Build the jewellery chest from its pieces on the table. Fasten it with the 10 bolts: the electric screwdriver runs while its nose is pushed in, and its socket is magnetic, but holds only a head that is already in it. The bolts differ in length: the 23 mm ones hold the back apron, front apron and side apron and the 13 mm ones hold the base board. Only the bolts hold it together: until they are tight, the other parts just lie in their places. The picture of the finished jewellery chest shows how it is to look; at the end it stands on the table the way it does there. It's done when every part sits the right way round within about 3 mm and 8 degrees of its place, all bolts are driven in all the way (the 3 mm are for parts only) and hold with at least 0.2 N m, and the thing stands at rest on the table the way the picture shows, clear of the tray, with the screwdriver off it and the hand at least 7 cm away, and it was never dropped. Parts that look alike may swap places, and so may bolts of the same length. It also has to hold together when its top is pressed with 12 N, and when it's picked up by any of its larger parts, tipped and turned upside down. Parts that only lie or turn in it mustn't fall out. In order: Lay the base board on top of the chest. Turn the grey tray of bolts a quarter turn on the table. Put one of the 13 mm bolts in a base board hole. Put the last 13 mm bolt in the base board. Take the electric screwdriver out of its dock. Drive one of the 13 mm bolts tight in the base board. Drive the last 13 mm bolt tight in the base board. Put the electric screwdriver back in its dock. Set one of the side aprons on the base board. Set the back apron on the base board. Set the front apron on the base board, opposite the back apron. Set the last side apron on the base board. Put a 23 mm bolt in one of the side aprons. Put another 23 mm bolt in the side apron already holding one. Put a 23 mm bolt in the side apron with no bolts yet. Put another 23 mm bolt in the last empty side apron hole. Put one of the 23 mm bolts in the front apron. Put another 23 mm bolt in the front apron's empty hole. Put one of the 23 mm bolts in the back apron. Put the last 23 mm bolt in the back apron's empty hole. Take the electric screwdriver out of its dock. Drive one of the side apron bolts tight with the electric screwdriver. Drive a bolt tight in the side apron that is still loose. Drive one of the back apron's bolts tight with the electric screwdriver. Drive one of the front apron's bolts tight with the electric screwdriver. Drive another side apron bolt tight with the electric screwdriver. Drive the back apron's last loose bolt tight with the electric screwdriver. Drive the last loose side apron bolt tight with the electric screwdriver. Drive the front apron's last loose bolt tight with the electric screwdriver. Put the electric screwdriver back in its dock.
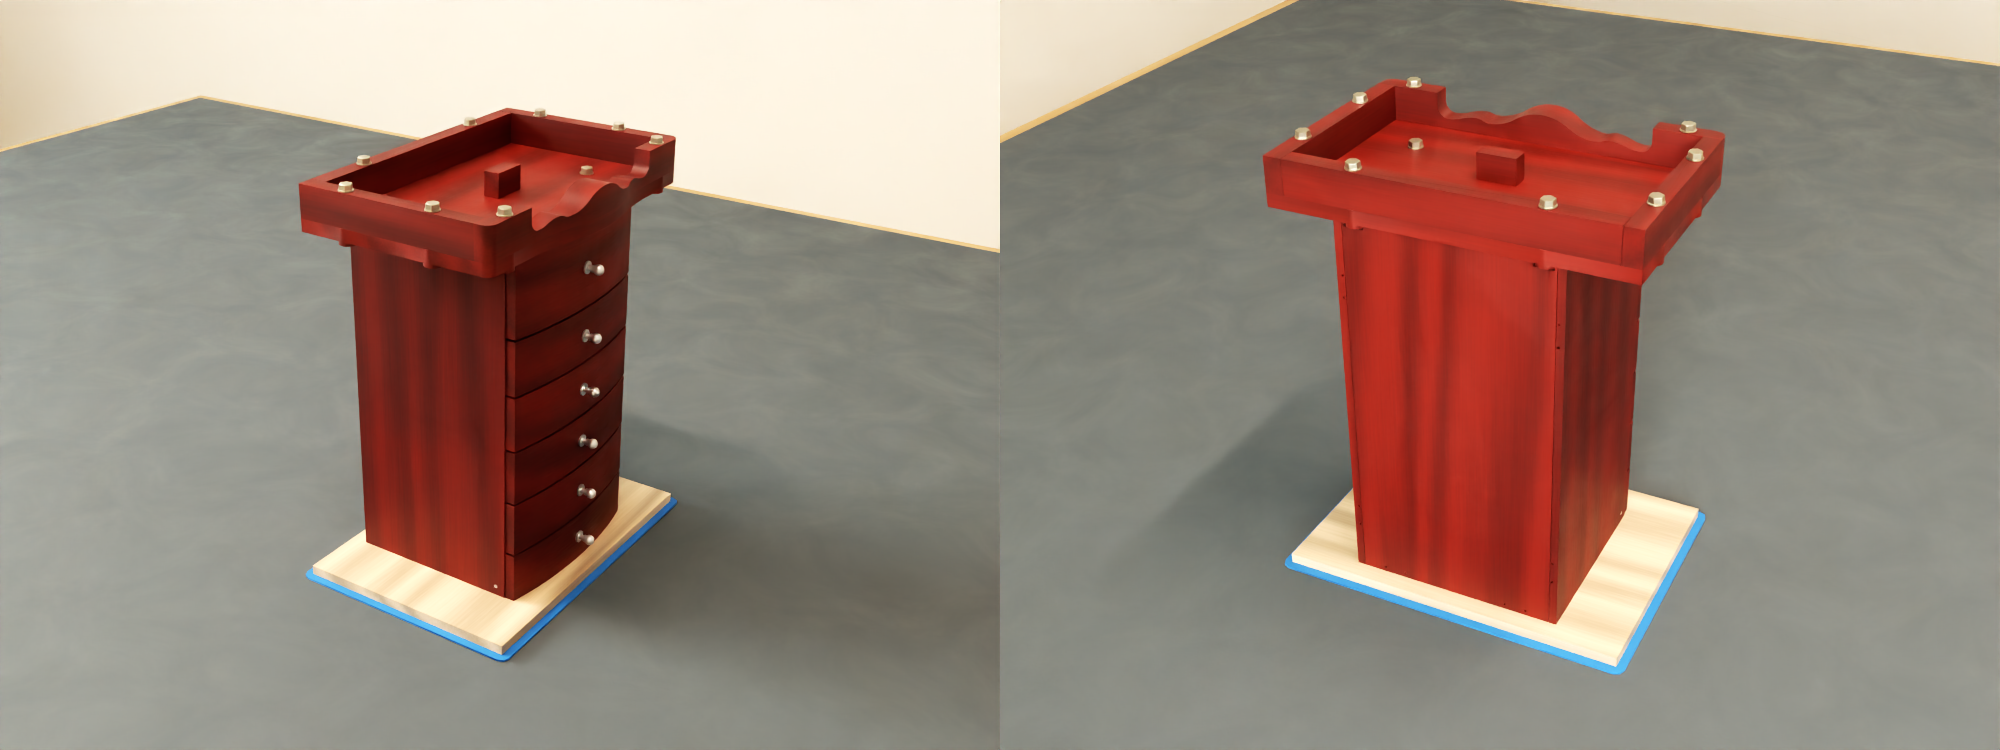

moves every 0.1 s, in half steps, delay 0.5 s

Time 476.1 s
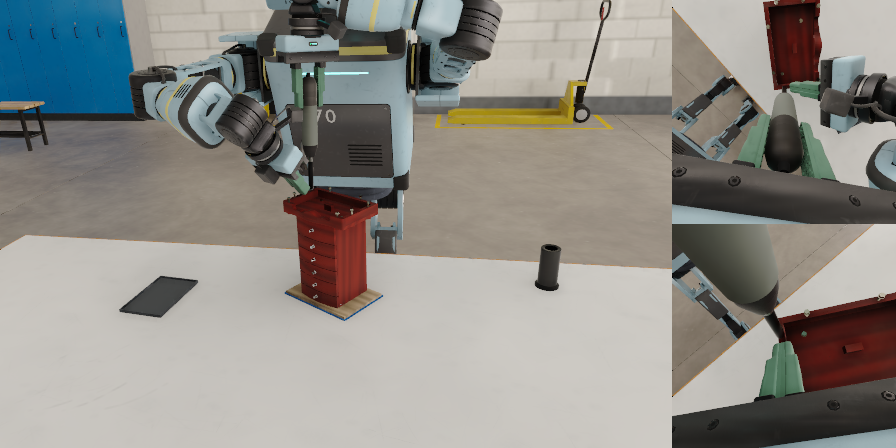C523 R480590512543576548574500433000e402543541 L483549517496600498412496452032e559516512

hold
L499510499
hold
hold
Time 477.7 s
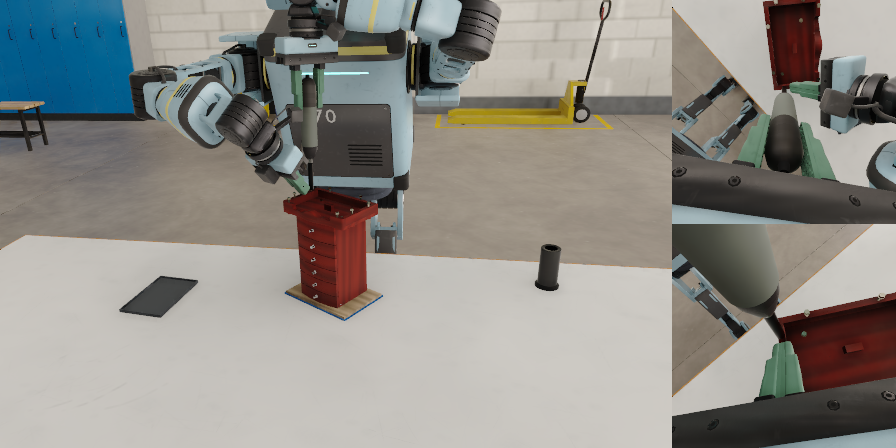C523 R480590512543577547574500433000e402543541 L483549517497600498412496452032e559516512

hold
L499512499
hold
L500510497
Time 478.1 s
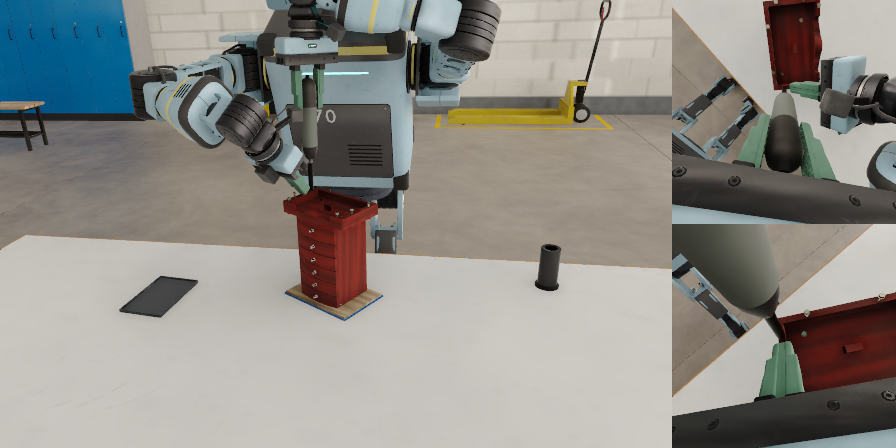C523 R480590512543577547574500433000e402543541 L483550517497600498412496452032e559516512

hold
hold
L499510499
hold
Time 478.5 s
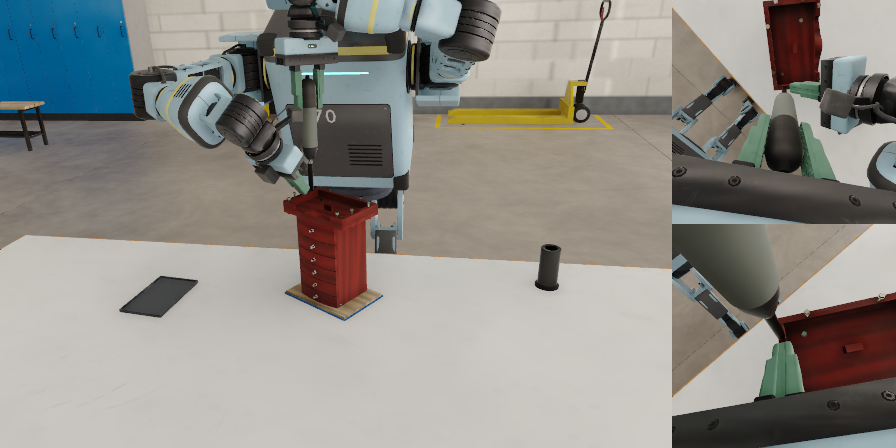C523 R480590512543577547574500433000e402543541 L483550517497600498412496452032e558516512

L499510499
hold
hold
hold
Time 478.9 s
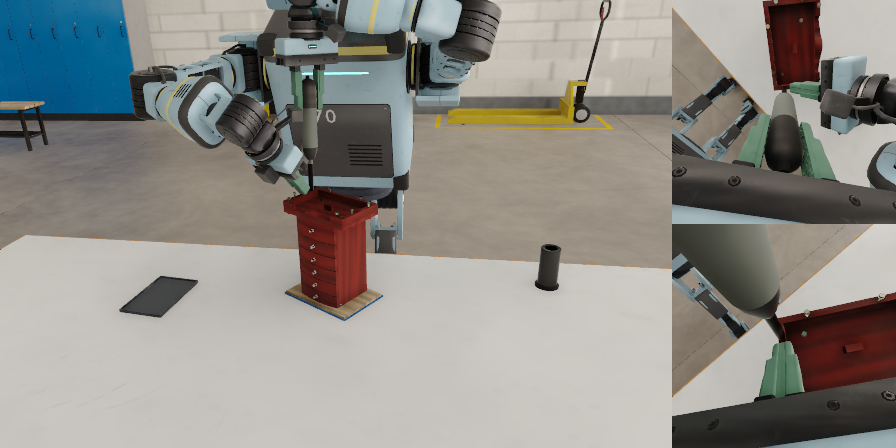C523 R480590512543577548574500433000e402543541 L483550517497600498412496452032e559516512

hold
Le479576481
hold
L500512497
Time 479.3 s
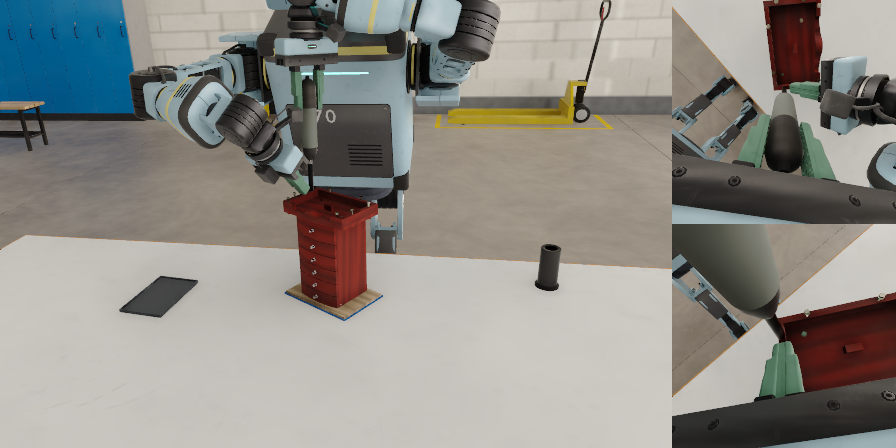C523 R480590512543577547574500433000e402543541 L483550517497600498413496452032e558516512

hold
hold
hold
L500510497
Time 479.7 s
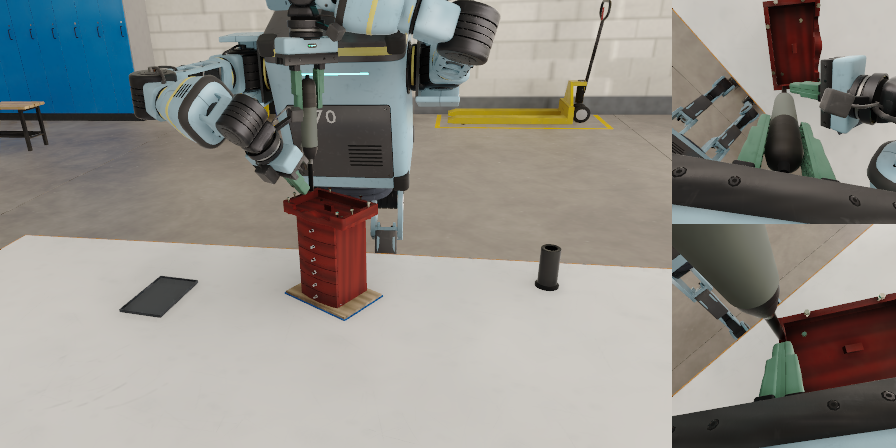C523 R480590512543577547574500433000e401544541 L483550517497600497412496452032e556522510

hold
hold
hold
hold
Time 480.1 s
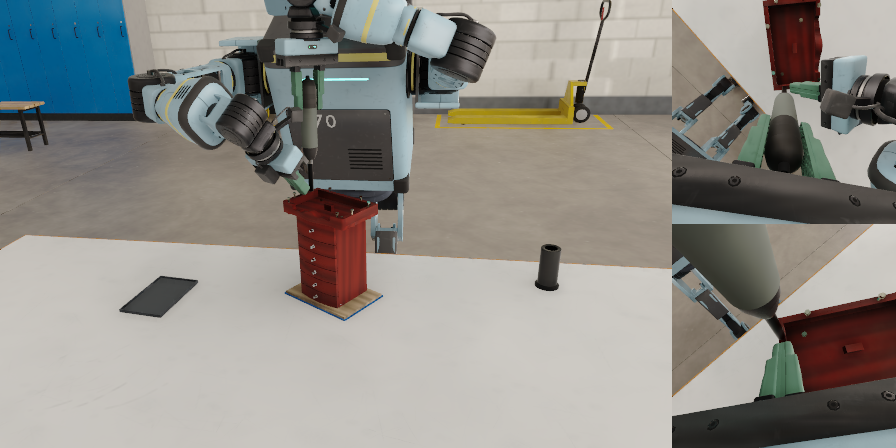C523 R480590512543577547574500433000e401545541 L483550517497600498412496452032e555525509

hold
hold
hold
hold
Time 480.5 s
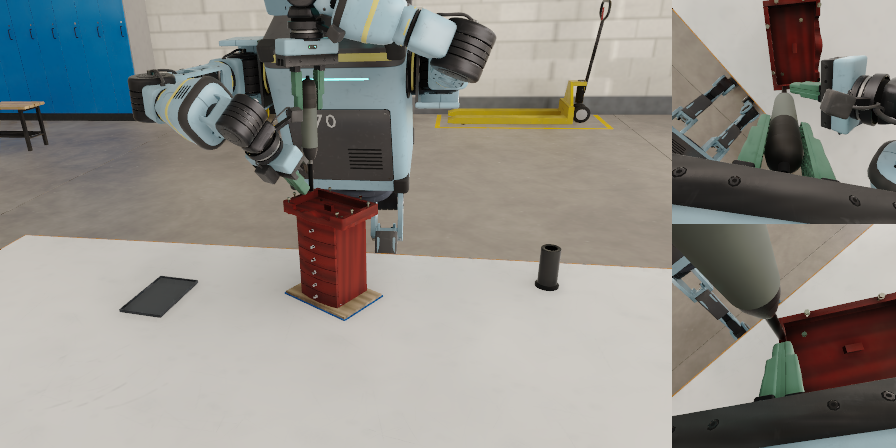C523 R480590512543577548574500433000e401545541 L483550517497600498412496452032e555525509

hold
hold
hold
hold
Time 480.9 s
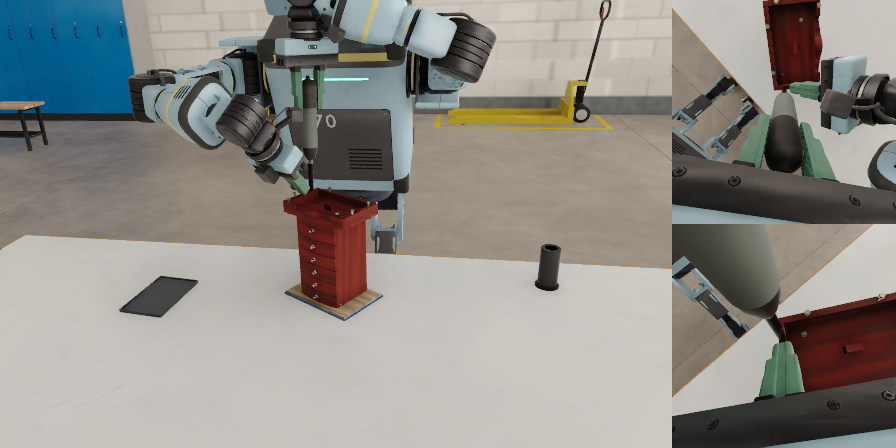C523 R480590512543577548574500433000e401545541 L483550517497600498412496452032e555525509

hold
hold
hold
hold
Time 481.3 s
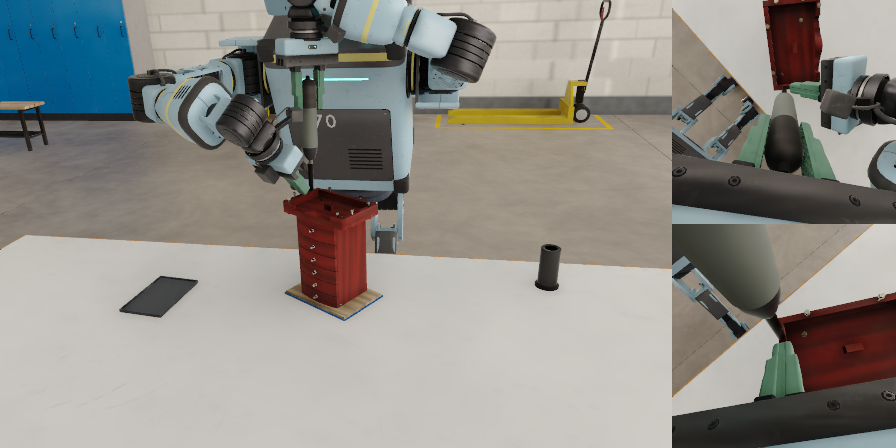C523 R480590512543577548574500433000e401545541 L483550517497600498412496452032e556525509

hold
hold
hold
hold
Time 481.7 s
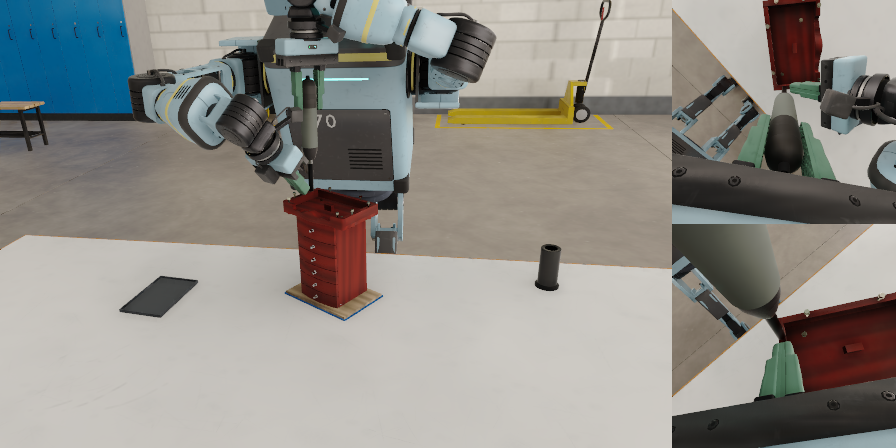C523 R480590512543577548574500433000e401545541 L483550517497600498412496452032e556525509

hold
hold
hold
hold
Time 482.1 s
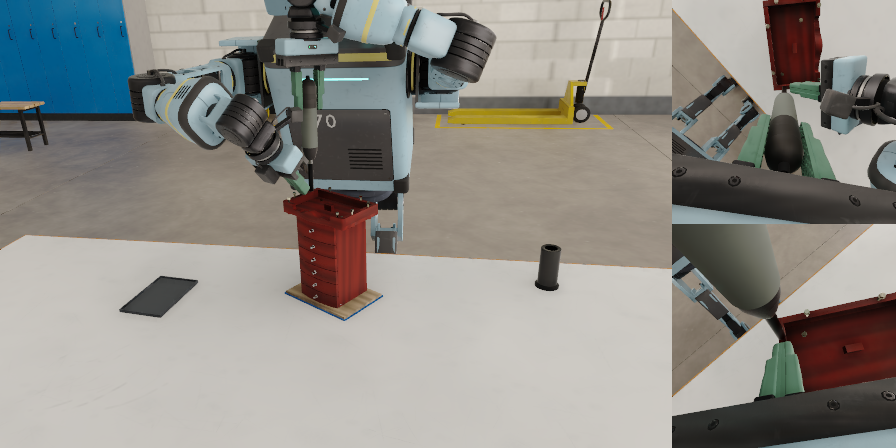C523 R480590512543577548574500433000e401545541 L483550517497600498412496452032e556525509

hold
hold
hold
hold
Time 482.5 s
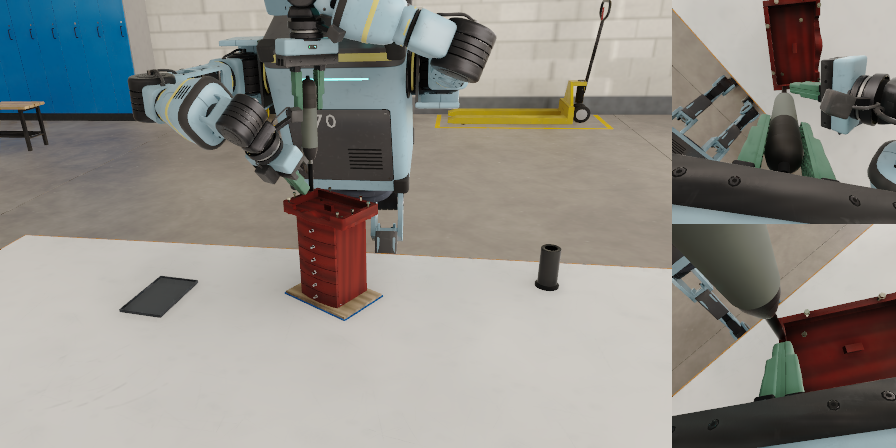C523 R480590512543577548574500433000e401545541 L483550517497600498412496452032e556525509

hold
hold
hold
hold
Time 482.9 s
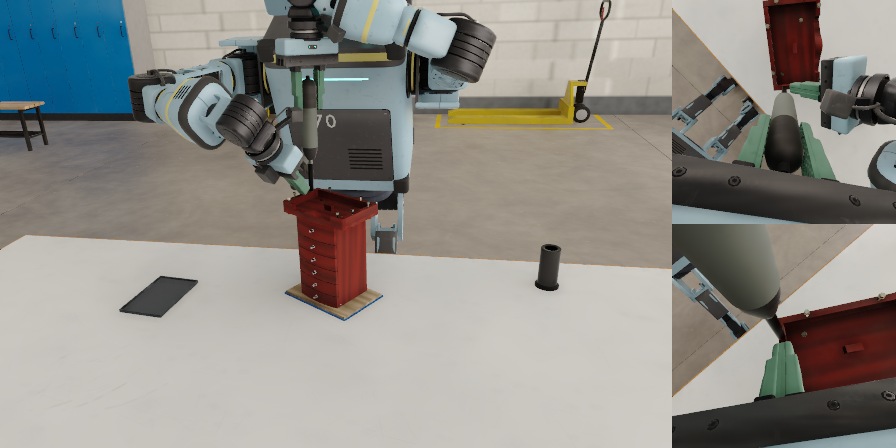C523 R480590512543577548574500433000e401545541 L483550517497600498412496452032e556525509

hold
hold
hold
hold
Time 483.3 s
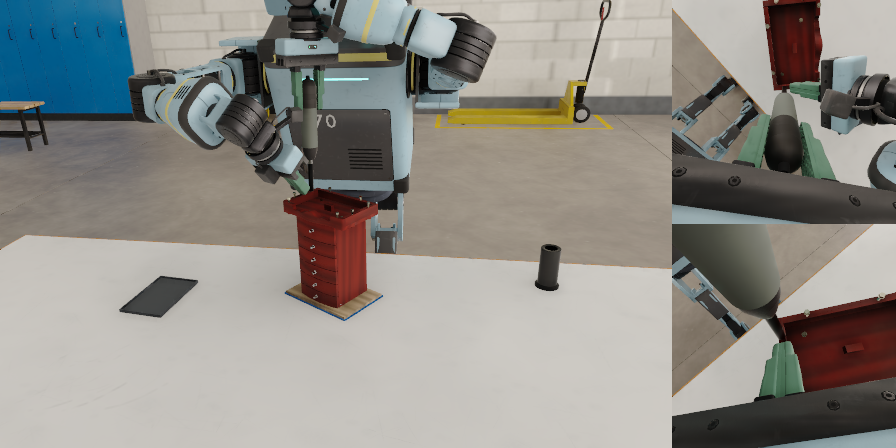C523 R480590512543577548574500433000e401545541 L483550517497600498412496452032e556525509

hold
hold
hold
hold
hold
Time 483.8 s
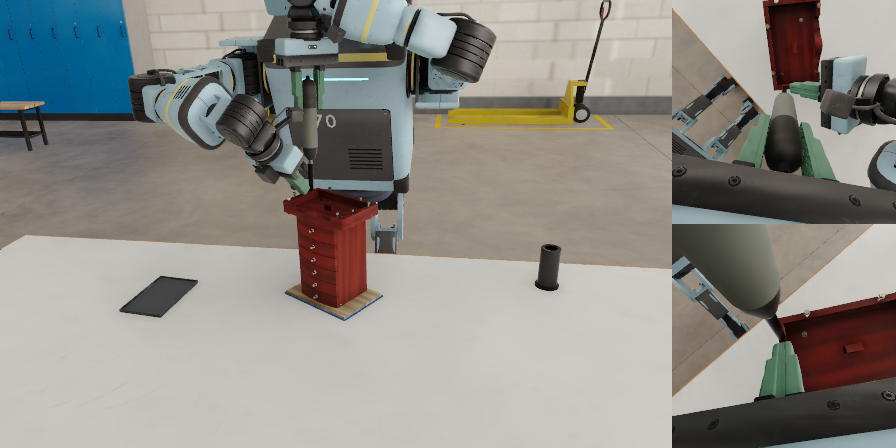C523 R480590512543577548574500433000e401545541 L483550517497600498412496452032e556525509

hold
hold
hold
hold
